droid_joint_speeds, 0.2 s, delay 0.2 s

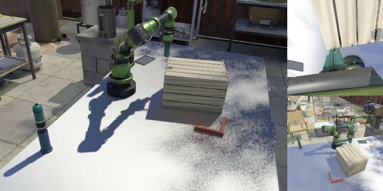R joints 53 55 122 126 -80 110 -143, 222 125 215, 0 1 -100, 19 -98 -1, 5. Camera 542 -1176 745, -28 81 -51, 94 34 3

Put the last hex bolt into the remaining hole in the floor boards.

[0.00, -0.02, 0.02, -0.03, 0.01, 0.03, -0.02, 1.00]
